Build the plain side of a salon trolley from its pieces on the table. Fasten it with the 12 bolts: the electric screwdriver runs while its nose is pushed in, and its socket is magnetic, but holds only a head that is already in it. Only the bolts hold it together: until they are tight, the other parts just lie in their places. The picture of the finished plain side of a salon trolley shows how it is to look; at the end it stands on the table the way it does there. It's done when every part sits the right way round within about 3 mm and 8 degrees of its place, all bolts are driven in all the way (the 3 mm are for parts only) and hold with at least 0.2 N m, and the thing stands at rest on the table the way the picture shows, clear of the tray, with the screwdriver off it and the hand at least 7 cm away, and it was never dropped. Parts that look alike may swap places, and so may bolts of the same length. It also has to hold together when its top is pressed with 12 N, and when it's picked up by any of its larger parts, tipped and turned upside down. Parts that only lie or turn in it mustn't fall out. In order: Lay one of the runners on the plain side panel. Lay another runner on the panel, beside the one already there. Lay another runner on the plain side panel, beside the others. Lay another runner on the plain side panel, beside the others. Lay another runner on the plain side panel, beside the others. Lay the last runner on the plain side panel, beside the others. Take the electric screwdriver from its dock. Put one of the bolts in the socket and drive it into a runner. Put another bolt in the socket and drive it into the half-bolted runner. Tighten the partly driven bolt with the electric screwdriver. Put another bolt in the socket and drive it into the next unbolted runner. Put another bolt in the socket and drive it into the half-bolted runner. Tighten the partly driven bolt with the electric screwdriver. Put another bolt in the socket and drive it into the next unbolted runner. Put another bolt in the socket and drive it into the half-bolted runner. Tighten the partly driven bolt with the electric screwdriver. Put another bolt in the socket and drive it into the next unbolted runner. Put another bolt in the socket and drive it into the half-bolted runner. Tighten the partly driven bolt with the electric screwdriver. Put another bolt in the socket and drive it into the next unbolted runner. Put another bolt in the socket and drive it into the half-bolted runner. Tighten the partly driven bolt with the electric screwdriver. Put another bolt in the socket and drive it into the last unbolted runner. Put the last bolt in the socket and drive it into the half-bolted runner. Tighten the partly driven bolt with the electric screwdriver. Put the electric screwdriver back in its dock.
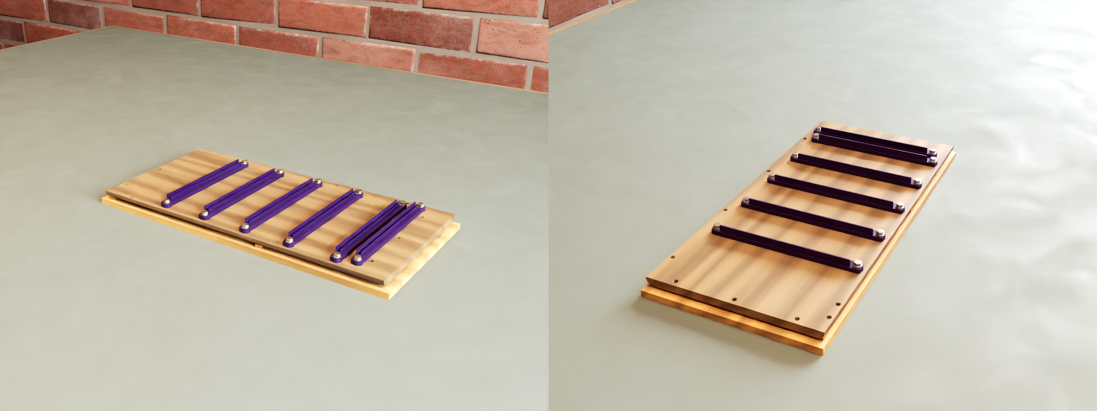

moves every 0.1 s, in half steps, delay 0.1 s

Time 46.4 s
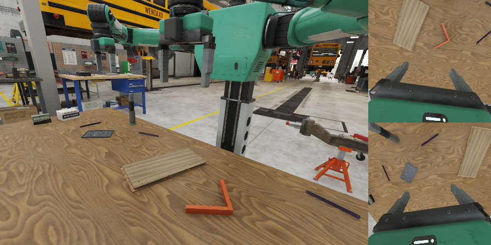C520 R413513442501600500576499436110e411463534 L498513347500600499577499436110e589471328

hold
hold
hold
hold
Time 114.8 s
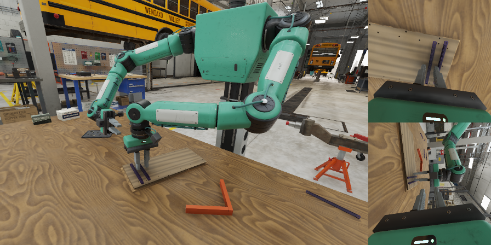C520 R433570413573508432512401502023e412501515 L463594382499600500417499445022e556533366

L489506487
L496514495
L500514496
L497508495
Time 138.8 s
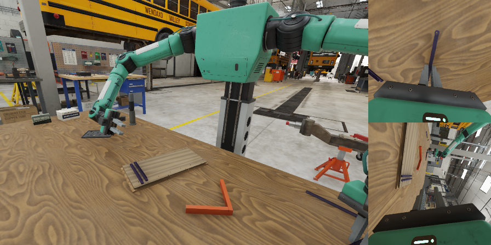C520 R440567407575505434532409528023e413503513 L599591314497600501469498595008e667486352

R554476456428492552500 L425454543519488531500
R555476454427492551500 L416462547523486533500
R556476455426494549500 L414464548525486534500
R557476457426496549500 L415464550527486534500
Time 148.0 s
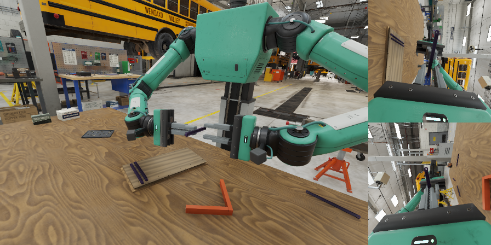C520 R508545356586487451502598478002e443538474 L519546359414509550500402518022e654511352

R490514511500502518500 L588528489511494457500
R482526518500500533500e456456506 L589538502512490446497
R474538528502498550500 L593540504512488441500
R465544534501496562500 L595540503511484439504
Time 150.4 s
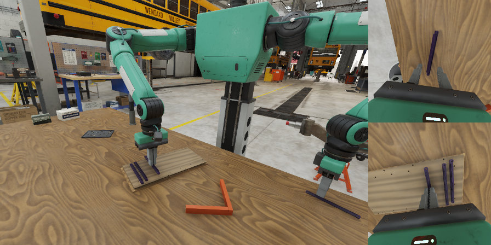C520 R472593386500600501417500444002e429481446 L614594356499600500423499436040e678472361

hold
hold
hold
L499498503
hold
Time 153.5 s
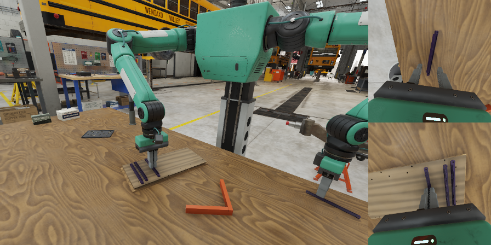C520 R472596386500600499417499445002e430483446 L614594356499600500423499436040e678472361

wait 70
R499500503500500500519 L501504502
L501514502499498498500
L501520502499498498485
L503522501
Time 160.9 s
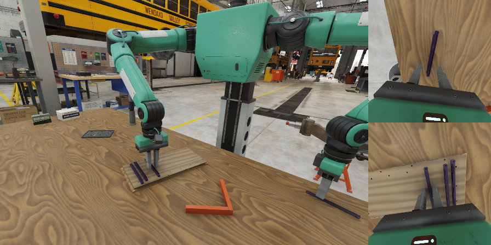C520 R472596386500600499417499445021e429483446 L614597356500600500423500436040e677474360

R501490502 L503520501499500498479
R499478503 L501516502
R499460503 L501508502
R501442502 L499502503
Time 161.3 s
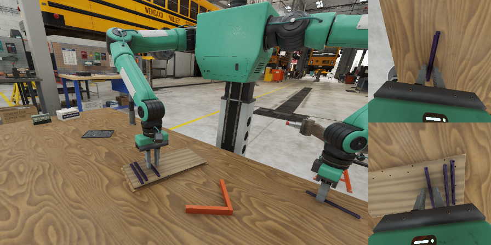C520 R472594386500600499417499445021e429482446 L614601355501600500424500436018e676477359

R501442502500500500508 L499502503500500500494
R501458502
R501476502
hold
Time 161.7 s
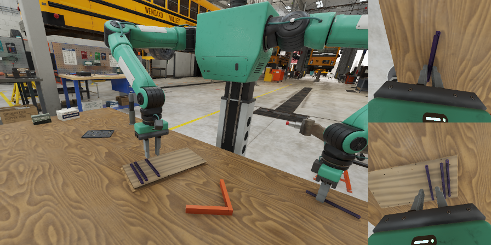C520 R472583386500600499417499445029e427475448 L614601355500600500424500436012e676477359

hold
L499502503500500500496
hold
hold
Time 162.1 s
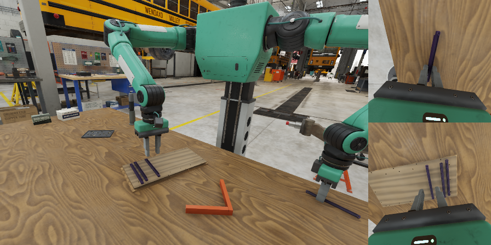C520 R472582386500600499417499445029e427474448 L614601355500600500423500436010e676477359

hold
hold
hold
hold
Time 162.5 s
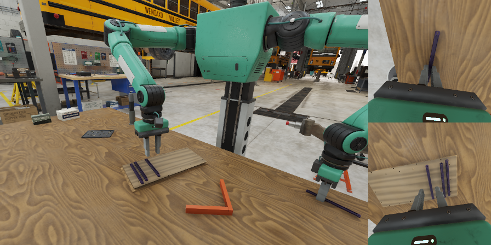C520 R472582386500600499417499445029e427474448 L614601356501600500423500436008e676477359

hold
hold
hold
hold
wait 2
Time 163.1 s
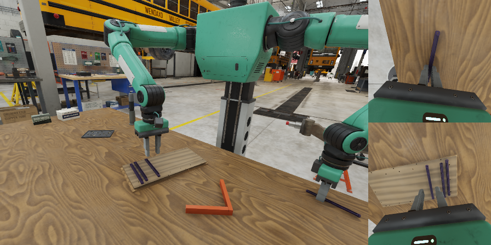C520 R472582386500600499417499445029e427474448 L614601356501600500424500436008e676477359

hold
hold
hold
hold
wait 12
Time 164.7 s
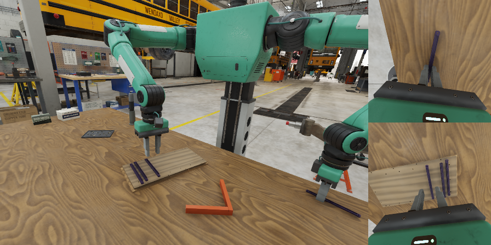C520 R472582386500600499417499445029e427474448 L614601355500600500424500435008e676477359

hold
hold
hold
hold
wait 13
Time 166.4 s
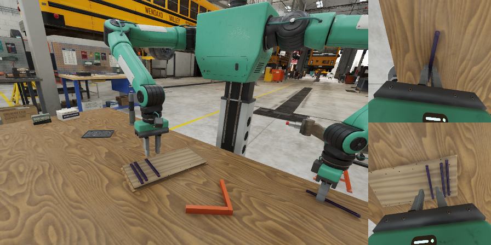C520 R472582386500600499417499445029e427474448 L614601355500600500424500436008e676477359

hold
hold
hold
hold
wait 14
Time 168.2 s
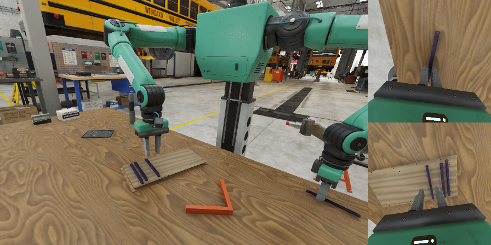C520 R472582386500600499417499445029e427474448 L614601355500600500424500436008e676477359

hold
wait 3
R503492501494500496500 L501488502
R507484501486500489500 L501470502
R513474500474502479500 L490444503502500504500
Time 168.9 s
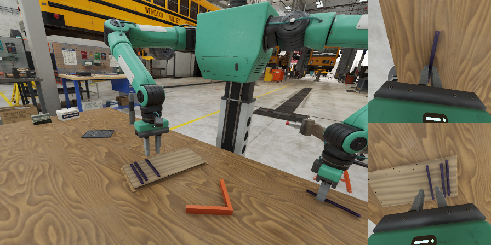C520 R473582386501600497417499445029e426474449 L614600355500600500424500436008e676476360

R518464500464502471500 L473426504507498505500
R522456500458500467500 L449430509514498511500
R524454500457500465500 L425448514520498519500
R526452499457500465500 L413460517525498524500
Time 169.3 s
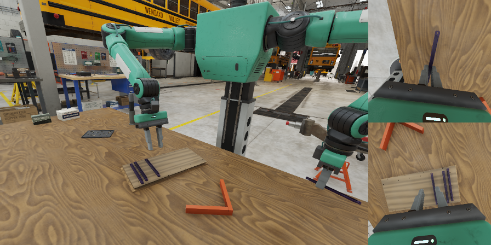C520 R476574385520594473416502445029e417476464 L608587356495600505424500435008e678469362

R525452497457500465500e473530582 L408462517527498525500
R524450500457500465500 L408460517527498525500
R523446502456500463500 L408460517526496523500
R522446505456500463500 L411458518526496523500
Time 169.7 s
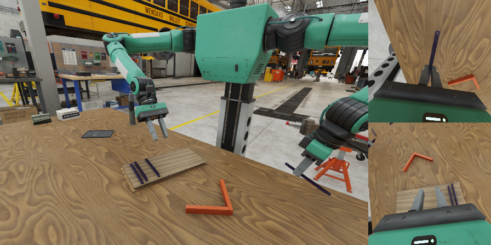C520 R482562384544569442417506444029e410485487 L586577360476593527426500433008e675476358

R522446505459500464500 L412458520526498523500e473532475
R522446505459500464500 L411456518526498523500
R521446503456500463500 L412454515526498523500
R525448501457500465500 L413456517528498522500
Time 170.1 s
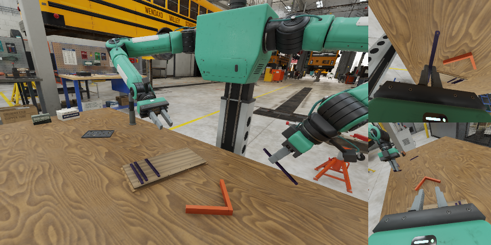C520 R486552385556538427419509442029e409486493 L568569363462582542427501432008e671481355

R528450498459498466500 L412458515526498523500
R533464480471498476500 L409456515526498523500
R542482462485500487500 L409456513528498522500
R538494460 L412456511528498522500
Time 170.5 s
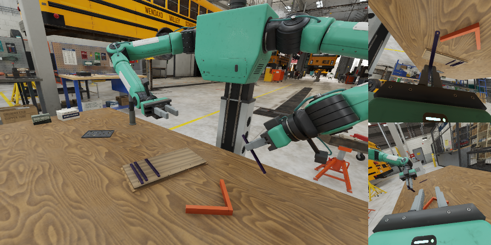C520 R492541382561503421421510439029e411492491 L549560366449564557427503431008e662491349

R528498471499500498500 L415456512526498523500
R514500487 L416454514526498523500
L414452515526498523500e442562495
R499498503 L416454514528498522500
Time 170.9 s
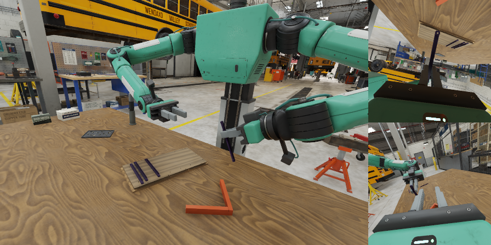C520 R498541375561500421421511439029e414498484 L527549369438538569427506432008e648505345

L417456513528498522500
L419456512526498521500
L423456510526498521500
R502498504 L441464511521498516500
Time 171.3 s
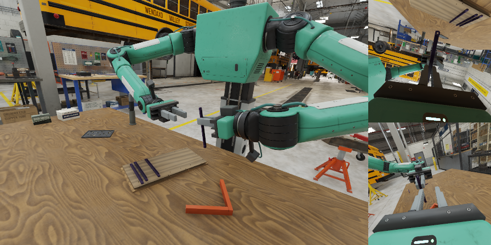C520 R498541375561500421421511439029e414497484 L508539371434513574427509432008e634518346

L461476507514500511500
L480486505
hold
hold
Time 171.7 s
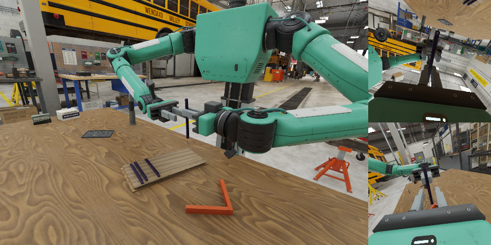C520 R498541375561500421421511439029e414498484 L500535372433502574426510433008e628522346

L503500501500498500500
hold
hold
hold
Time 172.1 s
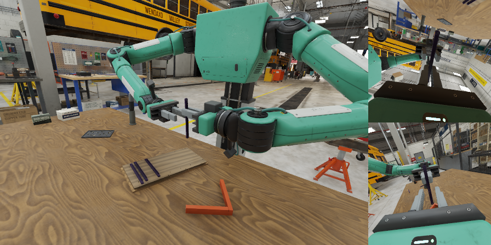C520 R498541375561500421421511439029e414498484 L501535372433502574427510433008e629522346

hold
R501498502
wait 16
R510502497498498501500
R518506491498496501484
R519506489
R516502488500498500487 L501498502
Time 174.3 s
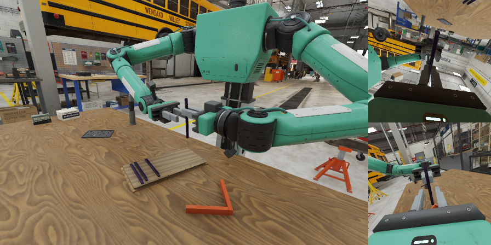C520 R500542374563499422423510438013e415499481 L501535372433502574427510433008e629522346

R512500492
R509498496
R505498497
hold
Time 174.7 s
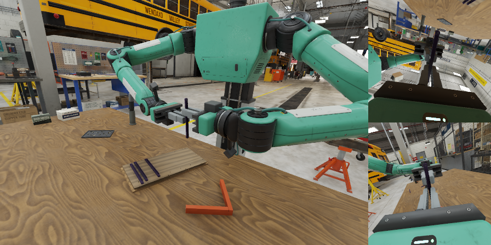C520 R502542372563499423423510437007e416499479 L501535372433502574427510433008e629522346

hold
R499498503500500500493
hold
hold
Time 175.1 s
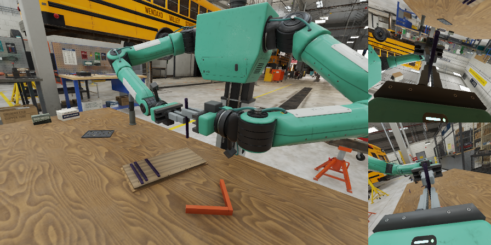C520 R502542372563499423423510437003e416499479 L501535372433502574427510433008e629522346

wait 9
L501498502500500500514
hold
hold
hold
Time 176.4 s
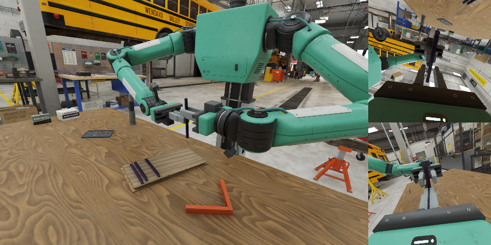C520 R502542372563499423423510437002e416499479 L501535372433502574427510433022e629522346

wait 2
L505498497
L519498484
L536500465498500501500
L553502448492502502500
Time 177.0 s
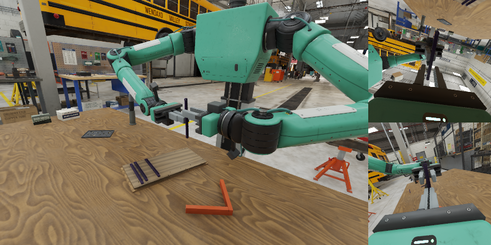C520 R502542372563499423423510437002e416499479 L503535369433502574427510433022e630521346

R500504504504500505500 L566510439484502499505
R495514509512500512500 L574520442473502500500
R489528514523500520500 L575528444464502499500
R483546519534502528500 L573530443462504498497
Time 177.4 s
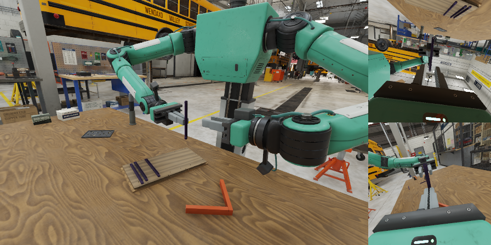C520 R502545373563509423422510438002e415498479 L518539356433513573426499433027e640514346

R480552523538500533500 L568530447463506498500
R482546527537498531500 L561530455468506498500
R481540525534500528500 L554528461471506499500
R478544524534502530500 L559528456470508497500
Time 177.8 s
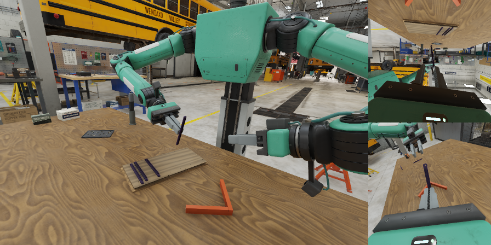C520 R497556377557543430421509440002e416505489 L533546344436533570423483438024e648506346

R475552527541500534500 L568530447465510497505
R474554530544500537500 L574530442463512496500
R473552531545500538500 L576528441463514496500
R469550533545500538500 L577530443463514496500
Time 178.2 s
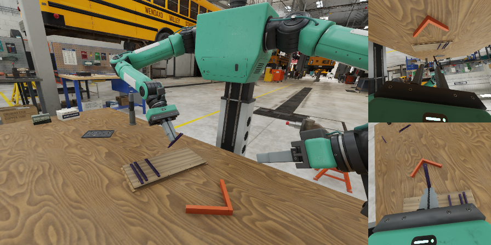C520 R491569384539578452418506443002e417504484 L550553330444555562417468454029e655499347

R467550533547500537500e511466430 L576532446463514493500
R470548534547500537500 L576530446465516492500
R470548534545500538500 L579530442465518492500
R473552533541500534500 L579530442465520492500
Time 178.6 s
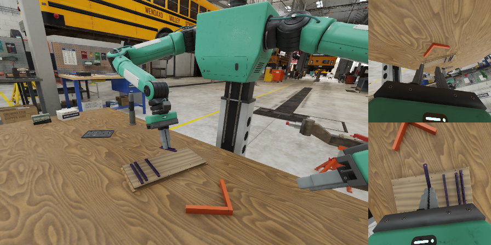C520 R485578390517596479417503444002e419500473 L566560318453571553412463471029e658494348

R477556526533500527500 L576526441465520492504
R484552519522500518500 L576526441467520491500
R494540510 L576526441468520489500
R498524505 L578528441468522489500
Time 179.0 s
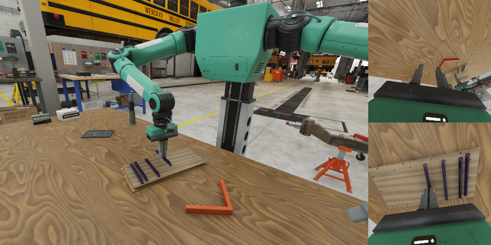C520 R481590394500600500417500444002e424500461 L583566304465585540407464495033e661491349

R499510503 L579526442470524488500
R501500502 L581528443469524486500
L580528440471524485507
L582526439473524484500
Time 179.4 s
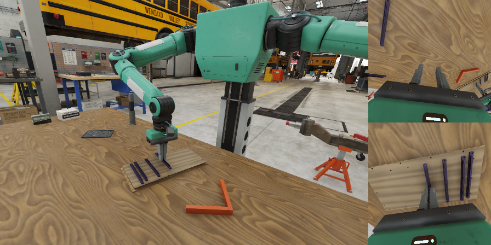C520 R481592394500600500417500444002e425502461 L601573291479595524405474519033e662489350

L578526441473524484500
L579528442473524482500
L579530442475524481500
L563544455480520485500
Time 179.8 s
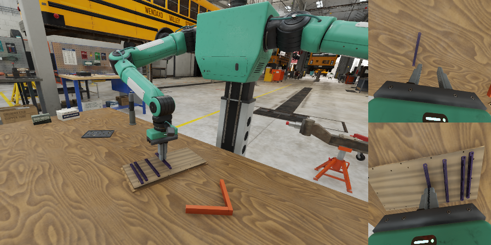C520 R481592394500600500417500444002e425502461 L619579277495600508409492541040e662490349

L534564475487512491500
L514564491493506495500
L502548499
L499526503
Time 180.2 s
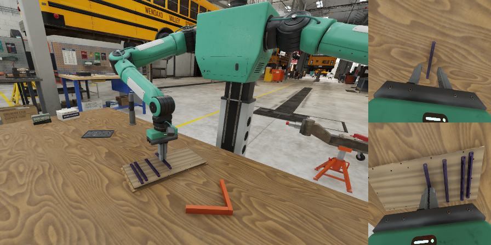C520 R481592394500600500417500444002e425502461 L626592271501600500413501549040e658496349

hold
hold
hold
hold
hold
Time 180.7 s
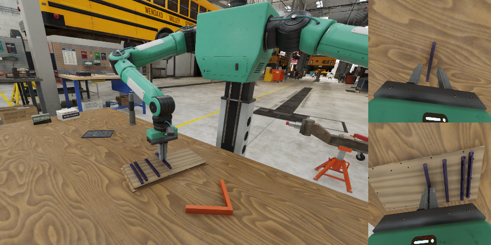C520 R481592394500600500417500444002e425502461 L626594271501600499413501549040e657498348

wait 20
R501506502
R500516500498502501500
R500518500
R501514502
